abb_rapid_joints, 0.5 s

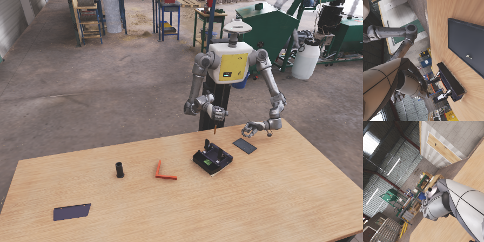R joints 9 15 6 130 32 -47 82, 634 -260 1101, 57 82 2, 82 -57 3, 0, tips 22 62 116, 21 39 76, 6 37 75, -10 34 69. L joints 37 21 -35 90 106 -57 -144, 621 -104 898, 50 -83 -24, 85 53 -3, 0, tips 19 -47 122, 20 -57 125, 7 -48 70, -11 -46 62. Torso joints 732. Base. Camera 1684 -879 1892, -78 24 -58, 27 96 4
T_ROB_R: MoveAbsJ [9.1,15.1,5.7,129.9,31.6,-46.9,82.5], vmax, fine, tool0;
T_ROB_R: g_MoveTo 0.0;
T_ROB_R: Set_thumb [22.0,61.7,116.1];
T_ROB_R: Set_index [21.2,38.8,75.8];
T_ROB_R: Set_middle [5.5,37.4,75.1];
T_ROB_R: Set_ring [-9.7,33.9,69.1];
T_ROB_L: MoveAbsJ [37.1,20.6,-34.7,89.9,105.6,-56.8,-143.6], vmax, fine, tool0;
T_ROB_L: g_MoveTo 0.0;
T_ROB_L: Set_thumb [19.1,-47.4,122.1];
T_ROB_L: Set_index [20.0,-57.4,124.6];
T_ROB_L: Set_middle [6.6,-48.2,70.2];
T_ROB_L: Set_ring [-10.7,-46.2,62.1];
Set_torso [732.1];
Set_base [0.0,0.0,0.0];

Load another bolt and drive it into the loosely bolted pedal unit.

T_ROB_R: MoveAbsJ [9.3,15.3,5.7,130.0,31.4,-47.4,82.6], vmax, fine, tool0;
T_ROB_R: Set_thumb [23.2,68.7,111.9];
T_ROB_R: Set_index [21.5,46.7,60.8];
T_ROB_R: Set_middle [5.1,46.5,62.3];
T_ROB_R: Set_ring [-10.3,44.0,59.3];
T_ROB_L: MoveAbsJ [35.8,21.1,-35.3,92.0,103.9,-53.8,-138.9], vmax, fine, tool0;
T_ROB_L: Set_thumb [19.1,-52.3,120.2];
T_ROB_L: Set_index [20.8,-51.6,121.6];
T_ROB_L: Set_middle [6.6,-48.2,70.4];
T_ROB_L: Set_ring [-10.7,-46.1,62.2];
Set_base [0.0,0.1,0.0];
